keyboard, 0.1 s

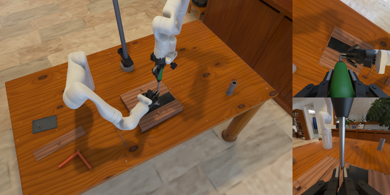R 67 1079 791, 53 24 81, 84 0 -55, 8. L 78 900 810, -1 100 -2, -54 -3 -84, 38. Camera 1966, 0 82 58, 100 -1 0

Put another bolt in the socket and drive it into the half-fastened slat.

L> d5 r5 s2 x38
